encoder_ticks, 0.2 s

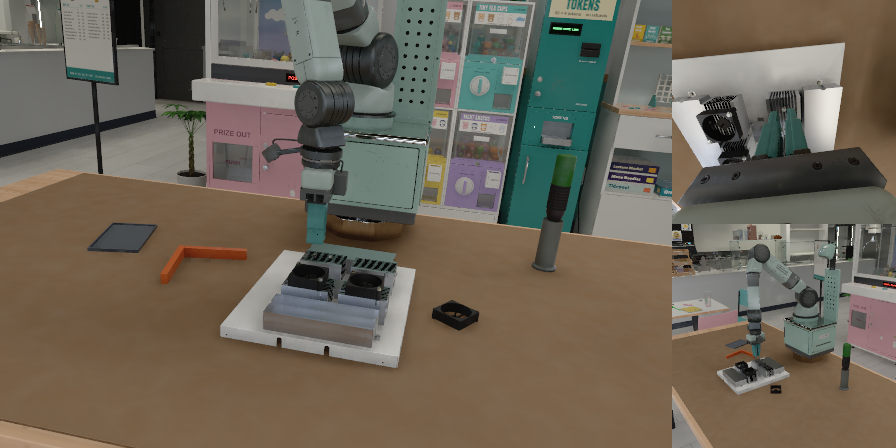R joints 23 43 26 131 -64 20 -36, 351 -35 99, 0 -1 -100, -100 -8 1, 11. Camera 1210 152 428, -93 -17 -33, -20 98 7
2310,2541,2343,3537,1323,2273,1637,11

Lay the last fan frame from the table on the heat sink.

2332,2525,2371,3541,1351,2292,1610,11
